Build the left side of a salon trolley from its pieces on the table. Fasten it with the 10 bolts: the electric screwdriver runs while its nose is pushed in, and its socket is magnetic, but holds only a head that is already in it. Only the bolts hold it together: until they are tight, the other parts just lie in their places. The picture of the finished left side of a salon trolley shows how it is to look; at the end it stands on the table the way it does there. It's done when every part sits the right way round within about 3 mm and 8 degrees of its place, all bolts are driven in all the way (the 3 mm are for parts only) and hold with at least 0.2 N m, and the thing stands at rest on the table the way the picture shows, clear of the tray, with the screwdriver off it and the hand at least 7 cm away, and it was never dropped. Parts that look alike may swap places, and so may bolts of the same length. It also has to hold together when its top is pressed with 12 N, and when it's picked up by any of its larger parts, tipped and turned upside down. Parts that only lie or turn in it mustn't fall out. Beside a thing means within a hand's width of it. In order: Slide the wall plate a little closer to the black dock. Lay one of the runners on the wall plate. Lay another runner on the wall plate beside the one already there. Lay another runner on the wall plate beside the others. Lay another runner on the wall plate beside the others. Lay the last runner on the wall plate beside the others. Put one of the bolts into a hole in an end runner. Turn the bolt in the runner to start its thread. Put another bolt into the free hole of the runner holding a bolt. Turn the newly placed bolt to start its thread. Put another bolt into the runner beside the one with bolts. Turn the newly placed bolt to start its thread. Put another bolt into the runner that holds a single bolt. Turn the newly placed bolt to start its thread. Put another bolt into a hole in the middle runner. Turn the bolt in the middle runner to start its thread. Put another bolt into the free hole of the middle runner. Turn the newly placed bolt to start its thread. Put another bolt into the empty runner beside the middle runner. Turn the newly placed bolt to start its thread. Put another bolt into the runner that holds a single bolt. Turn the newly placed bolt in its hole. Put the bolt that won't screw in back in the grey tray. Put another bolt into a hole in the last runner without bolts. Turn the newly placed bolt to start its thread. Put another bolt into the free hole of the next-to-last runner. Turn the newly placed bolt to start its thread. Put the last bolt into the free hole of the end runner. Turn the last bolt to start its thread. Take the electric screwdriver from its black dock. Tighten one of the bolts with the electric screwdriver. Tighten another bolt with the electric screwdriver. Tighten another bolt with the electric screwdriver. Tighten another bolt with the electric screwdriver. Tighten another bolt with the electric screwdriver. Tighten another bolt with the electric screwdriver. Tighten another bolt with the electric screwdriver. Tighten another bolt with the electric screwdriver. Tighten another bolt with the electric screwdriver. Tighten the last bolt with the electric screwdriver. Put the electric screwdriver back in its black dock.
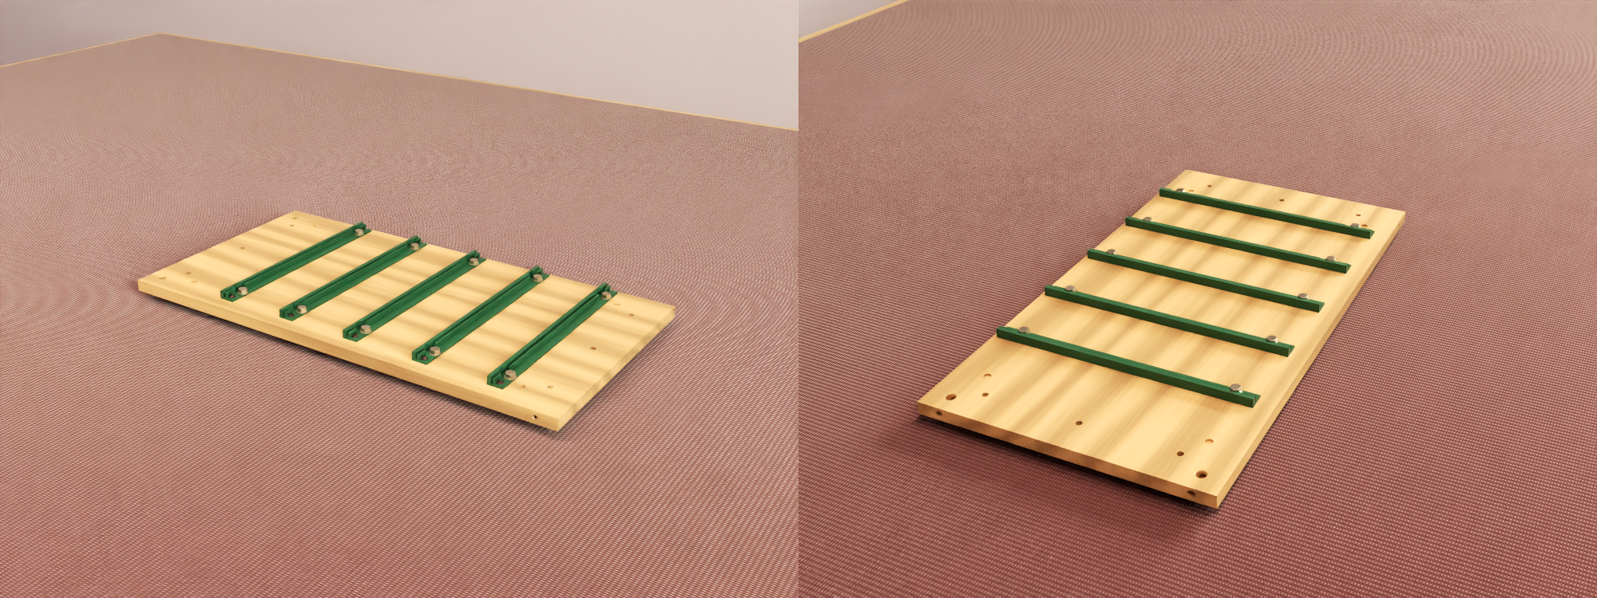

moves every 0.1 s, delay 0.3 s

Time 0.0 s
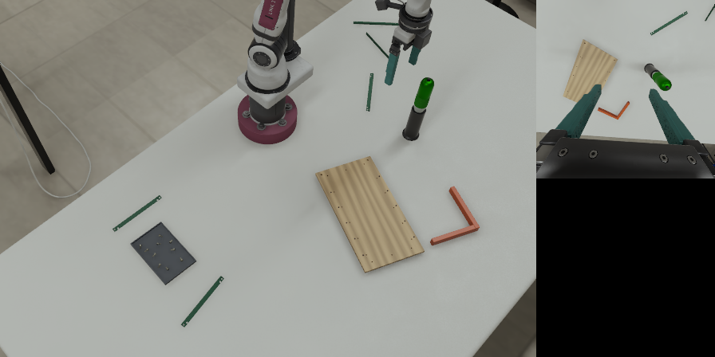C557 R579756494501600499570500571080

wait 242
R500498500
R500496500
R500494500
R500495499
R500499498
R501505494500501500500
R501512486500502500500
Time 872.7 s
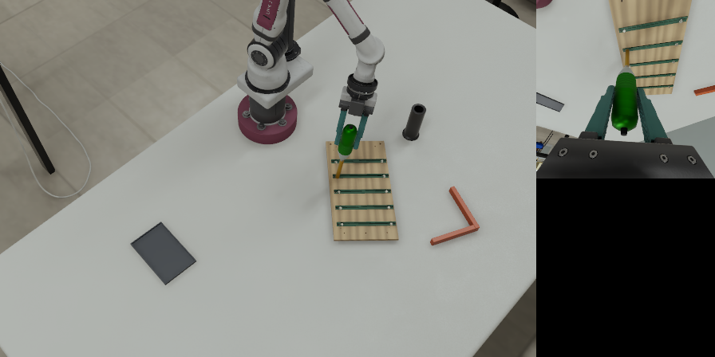C557 R552795468484593468597509476035

R515503496501499508500
R514503496501499509500
R514504496502499509500
R513504496502500508500
R512504497501500508500
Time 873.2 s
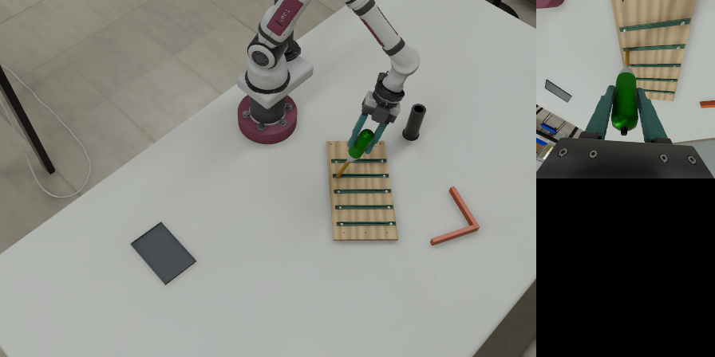C557 R559796467465590473593529477035

R508503498501499505500
R504502498500499503500
R501500499
R501498499
R502496499
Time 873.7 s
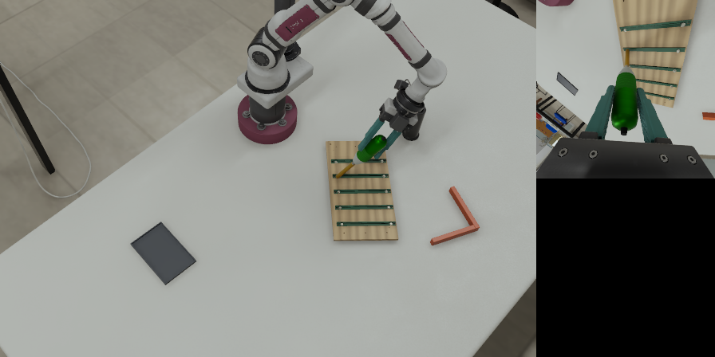C557 R564798465453585476588542479035

R502495499
R501495500
R500495500
R499492499500500499500
R496490497499500497500
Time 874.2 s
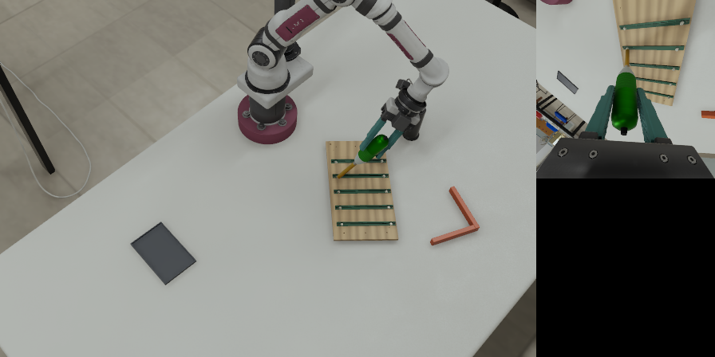C557 R565796465454585475588542479035

R492490494498500493500
R487491492498500490500
R483491490497500487500
R480492488496501485500
R478494487496501484500
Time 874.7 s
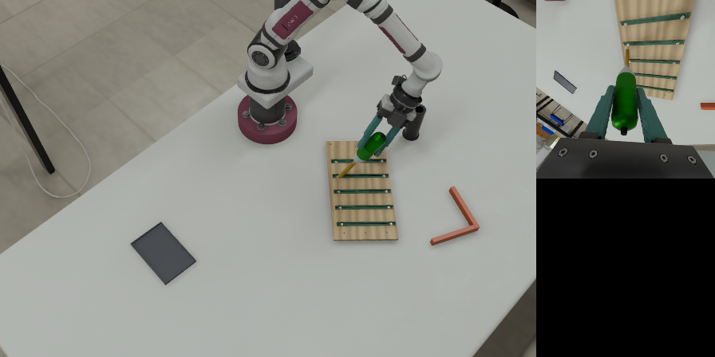C557 R561792463463589473592532478035

R478496487496500485500
R481499490497500488500
R486500493498500492500
R491500496499500495500
R496500498499500498500
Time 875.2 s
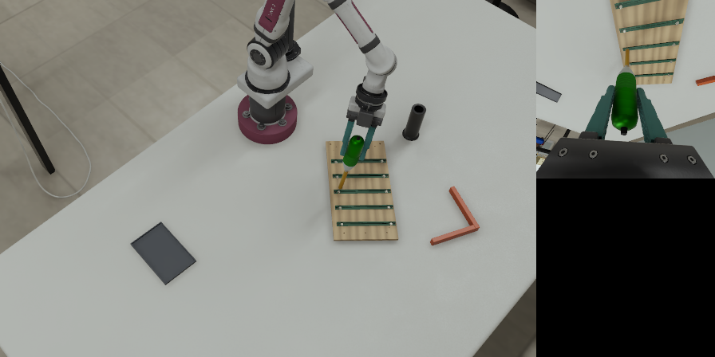C557 R551790457488594467597504477035

hold
R500499499
hold
hold
hold
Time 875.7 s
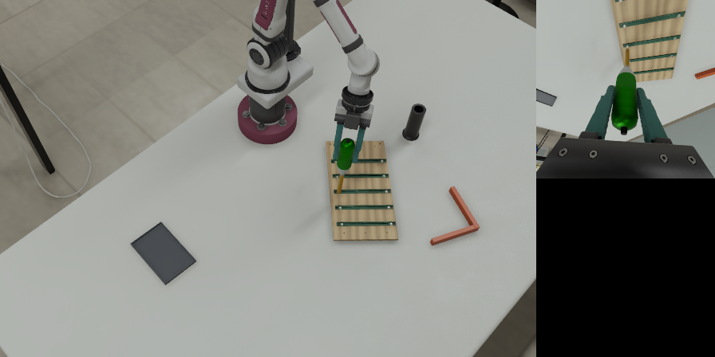C557 R548791455492594466597500477035

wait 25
R500500502
R500501504
R501502505
R501503505
R501503504
R500503502
R500502501
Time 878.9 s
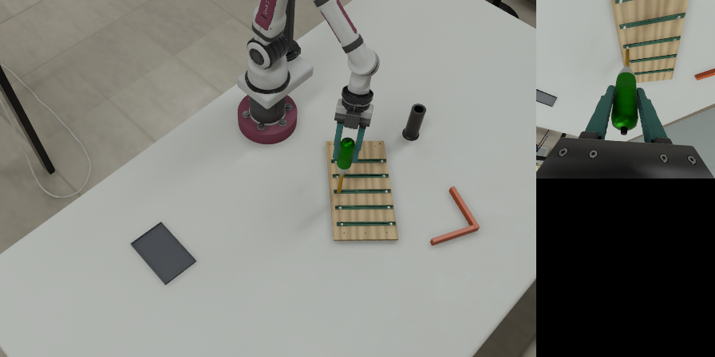C557 R549792457492594466597500477035

R500502500
R500502500
R500503500
R500504500
hold
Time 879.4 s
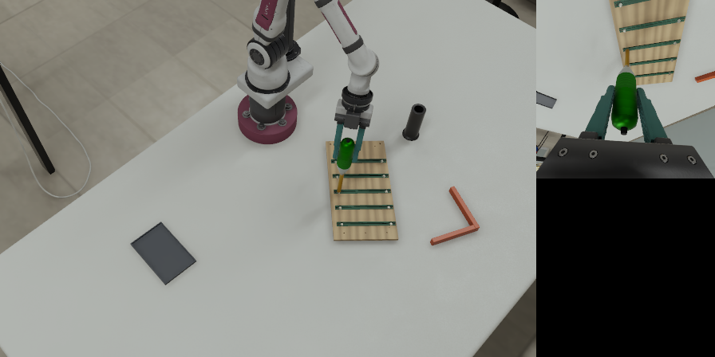C557 R549793457492594466597500477035

hold
hold
hold
hold
hold
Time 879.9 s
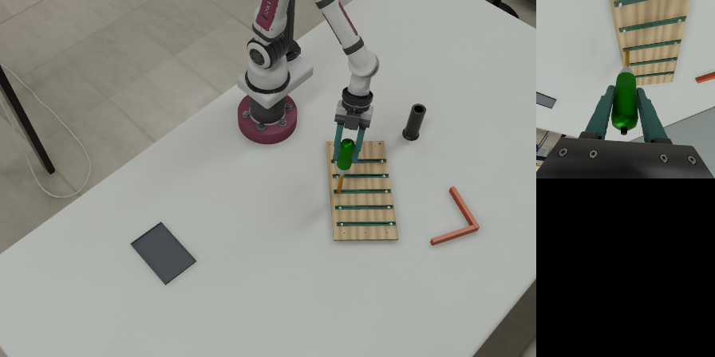C557 R549794457492593465597500477035

hold
hold
hold
hold
hold
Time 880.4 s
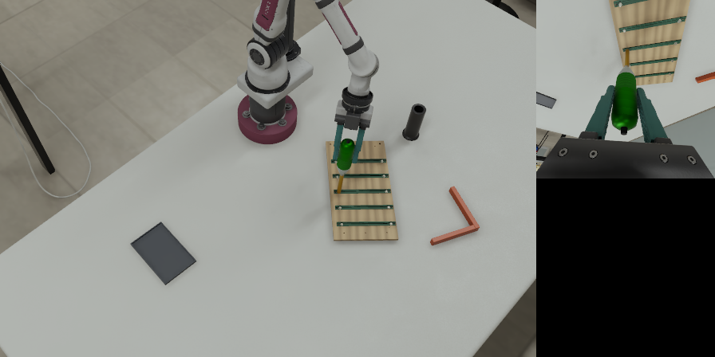C557 R549794457492593465597500477035

hold
hold
hold
hold
hold
hold
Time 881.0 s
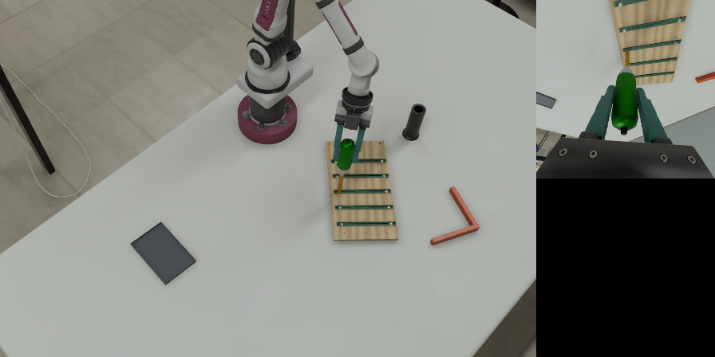C557 R549794457492593465597500477035

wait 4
R499502499
hold
hold
R500502500
R500503500
hold
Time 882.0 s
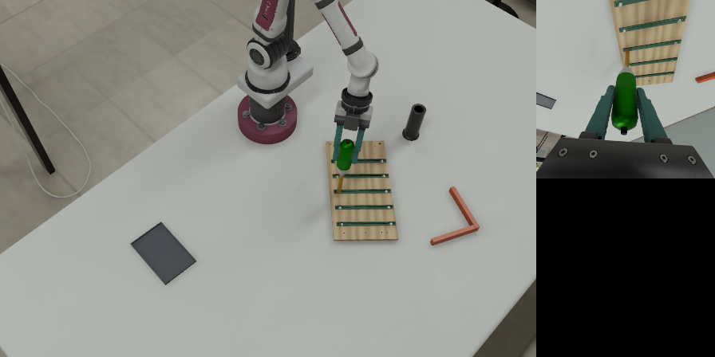C557 R549794457492594466597500477035

hold
hold
hold
hold
hold
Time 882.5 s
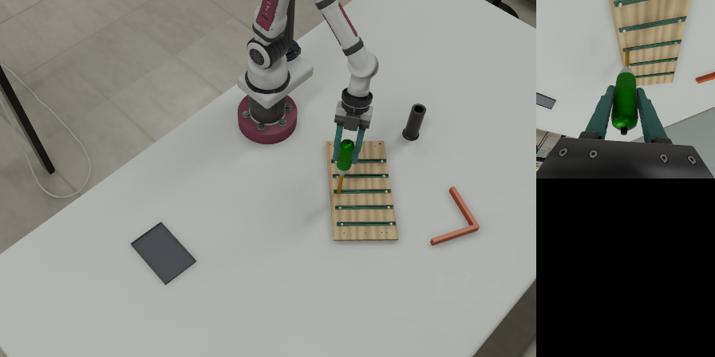C557 R549794457492594466597500477035

hold
R499503500
hold
hold
hold
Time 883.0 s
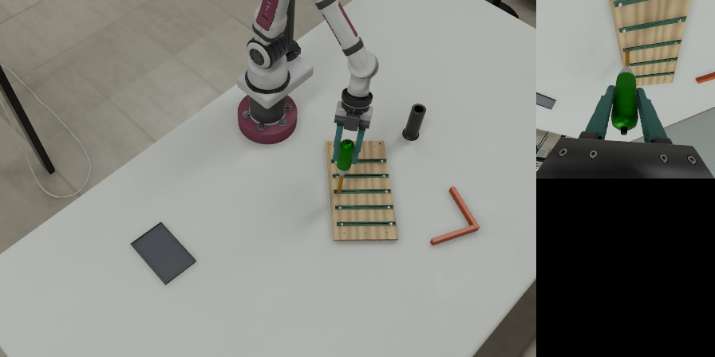C557 R549794457492594466597500477035

hold
hold
hold
R500502500
hold
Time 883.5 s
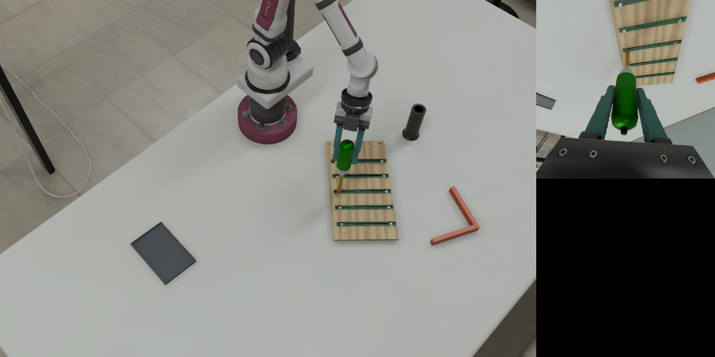C557 R549794457492594466597500477035

R500503500
hold
hold
hold
hold
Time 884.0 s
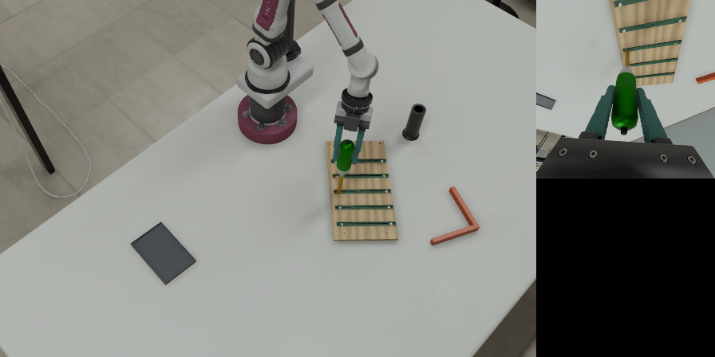C557 R549795457492594466597500477035

hold
R499502500
hold
hold
hold
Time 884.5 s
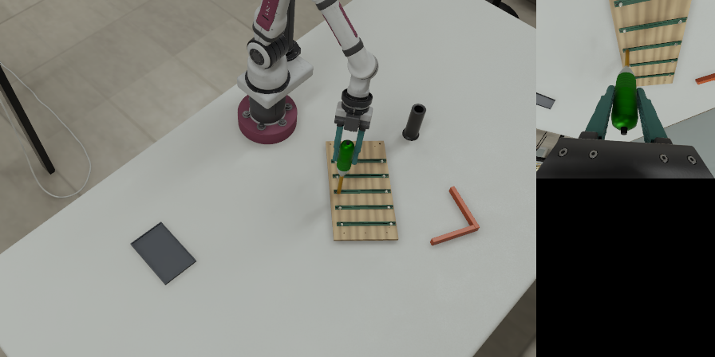C557 R549795457492594466597500477035

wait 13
R499501500
R499499500
R499499500
R501499499
R503499499500500501500
R507499498501500504500
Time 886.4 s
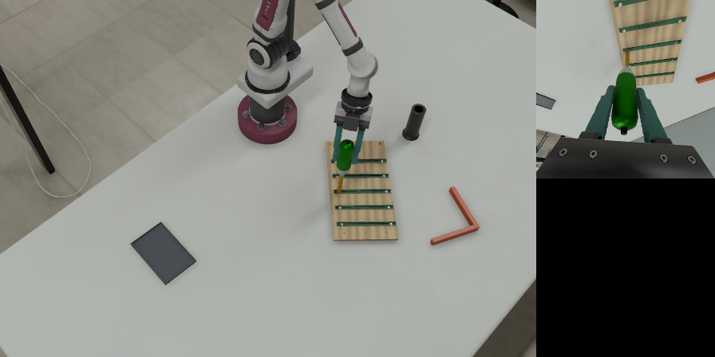C557 R548794457492594466597499477035

R511500497501500507500
R514500497502500508500
R516501496502500508500
R516501496502500508500
R516502496501499509500
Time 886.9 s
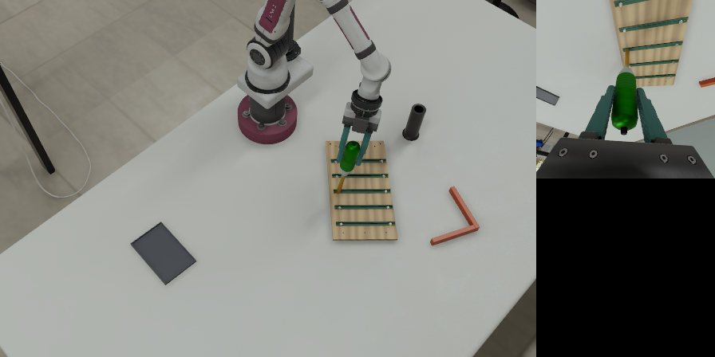C557 R552794456482593469597511477035

R515503496501499509500
R515504496502500509500
R514504496502500508500
R513504497501499508500
R510503497501499506500
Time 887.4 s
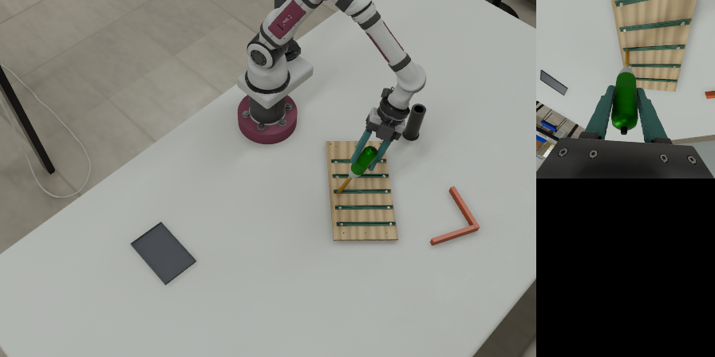C557 R560796454463589474592532477035

R506503498501500504500
hold
R501499499
R501497499
R502495499
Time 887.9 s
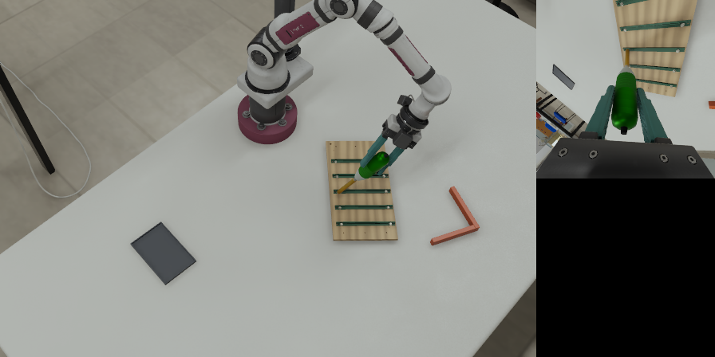C557 R564797453453585476588542479035

R502494500
R501495500
R499494499499500500500
R497491498499500498500
R494489496499500495500
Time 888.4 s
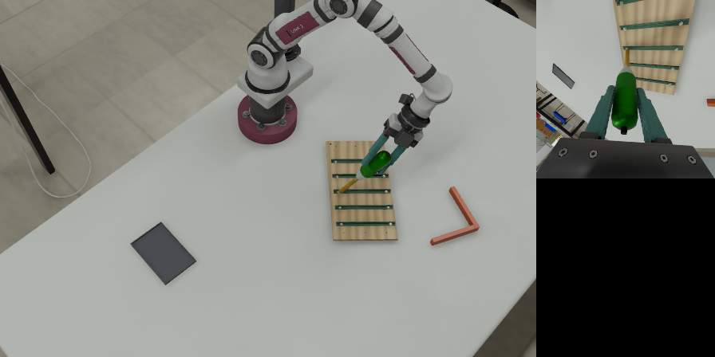C557 R565796453454585476588541479035

R489490494498500492500
R484491491497500489500
R480492489496500486500
R478494487496500485500
R478496487496500485500
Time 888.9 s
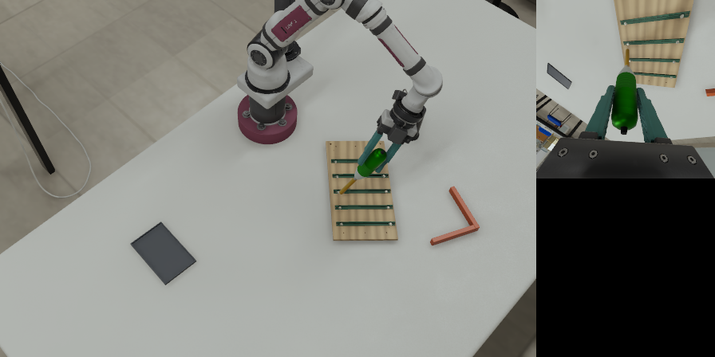C557 R561792451463589473592532478035

R480498489497501487500
R483500492497501490500
R488501495498500493500
R494500497499500496500
R498499499
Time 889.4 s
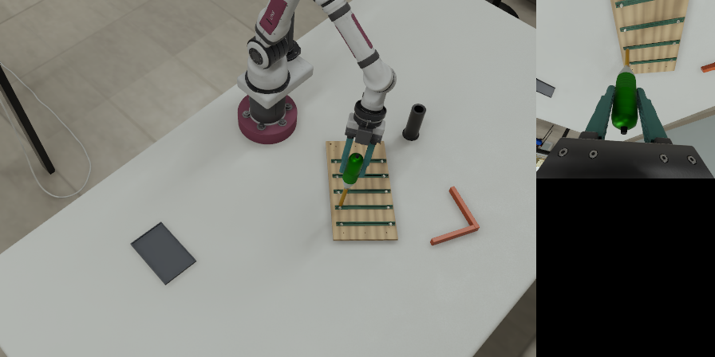C557 R550790444489594467597503476035

hold
R500499500
hold
hold
hold
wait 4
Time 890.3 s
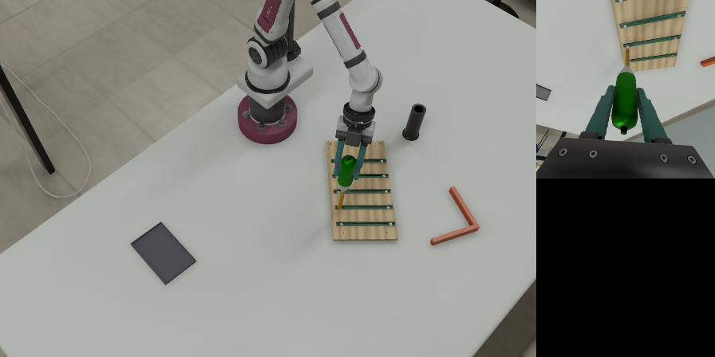C557 R548791444492594466597500476035

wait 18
R500500501
R501501503
R502502504
R502503504
R501503503
R500502502
R500502501
R500502500
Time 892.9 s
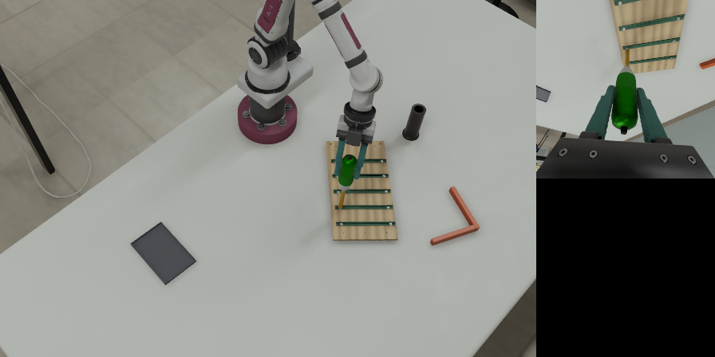C557 R549792445492594466597500476035

R500502500
R500503500500500499500
R500504500
hold
hold
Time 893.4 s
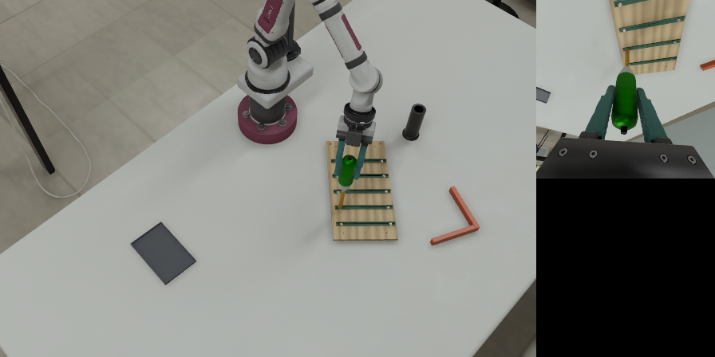C557 R549793445492594466597500476035

hold
hold
hold
hold
hold
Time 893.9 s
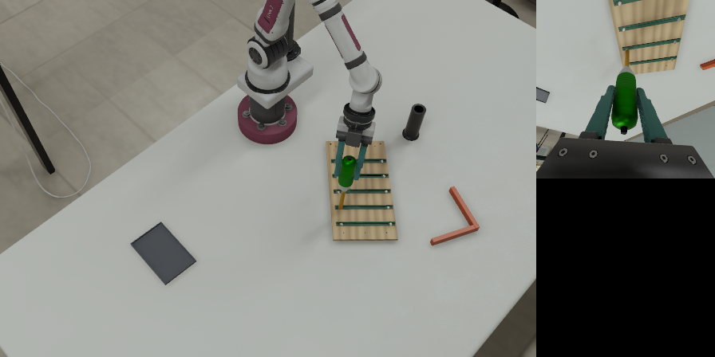C557 R549793445492593465597499476035

hold
hold
hold
hold
hold
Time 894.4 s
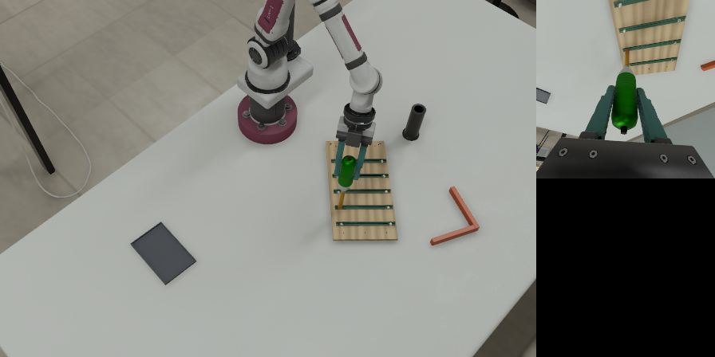C557 R549794445492594466597500476035

hold
hold
hold
hold
hold
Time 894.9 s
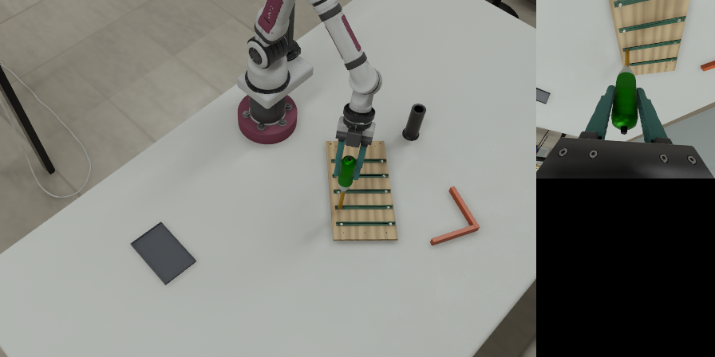C557 R549794445492594466597500476035

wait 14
R500502500
R499502500
hold
R499502500
hold
hold
hold
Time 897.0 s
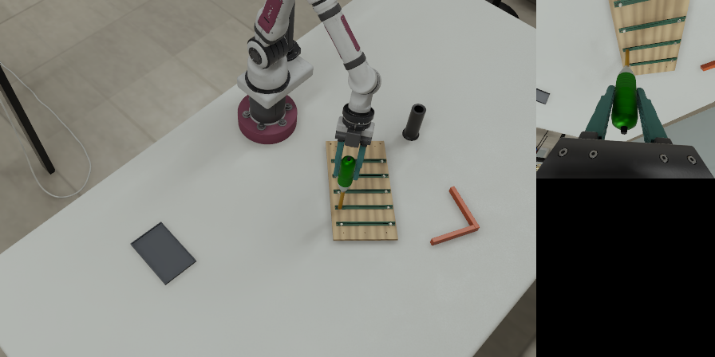C557 R548794445492594466597499476035

R500503500
hold
hold
hold
hold
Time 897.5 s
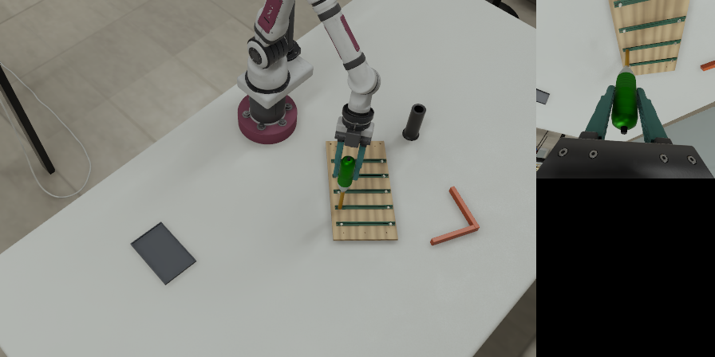C557 R548794445493594466597499476035

hold
hold
hold
hold
R499503500
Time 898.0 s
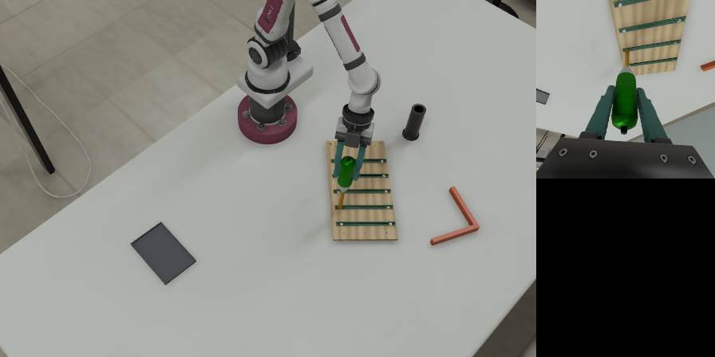C557 R548794445492594466597499476035

hold
hold
hold
R500502500
hold
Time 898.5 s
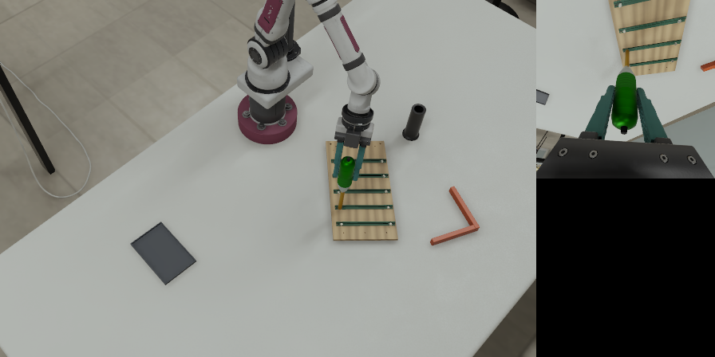C557 R548794445493594466597499476035

R500503500
hold
hold
hold
hold
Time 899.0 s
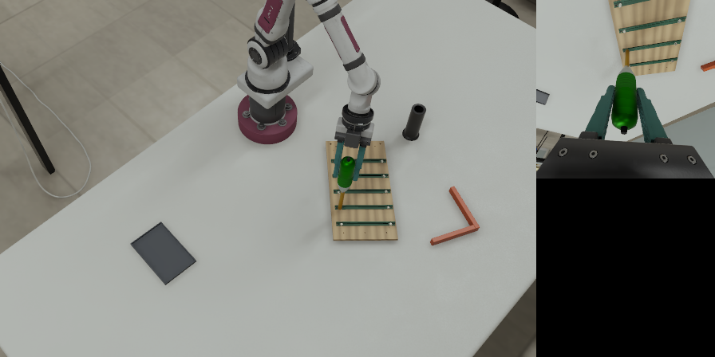C557 R548795445493594466597499476035

hold
hold
hold
hold
hold
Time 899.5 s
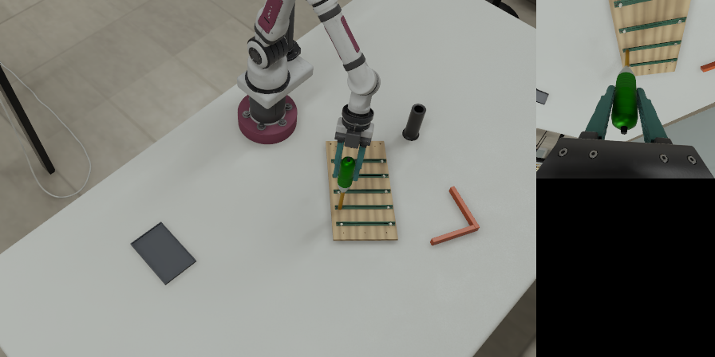C557 R548795445493594466597499476035

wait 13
R499501500
R499500500
R500500500
R502500499500500502500
R505501499500500503500
R508501498501500505500
R512501497502500508500
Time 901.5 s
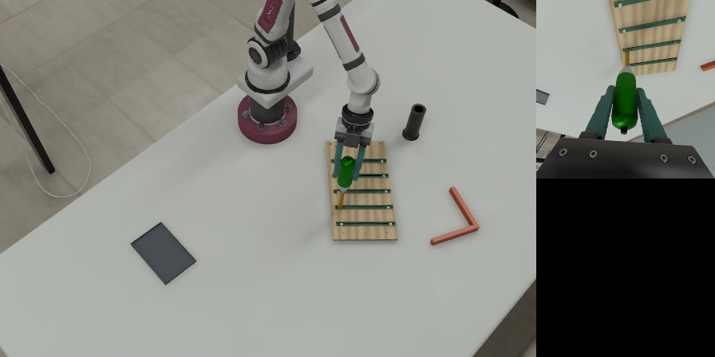C557 R548794445492594466597499476035

R515502496502500509500
R515503496502499509500
R515503496502499509500
R515504496502499509500
R515505495502499509500
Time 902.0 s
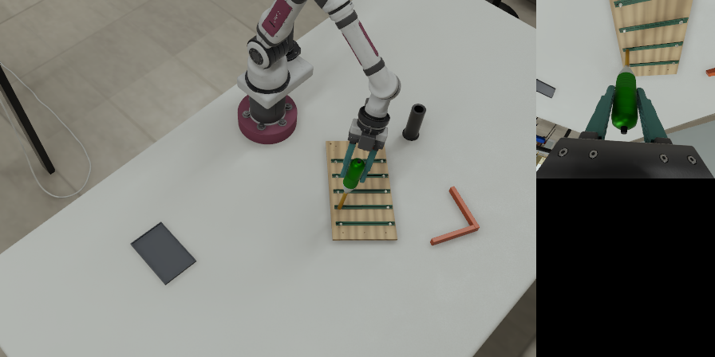C557 R554794444478593470596515476035

R515505495501499509500
R514506496501500508500
R512506496501500507500
R508504497500499504500
R505503498499499501500
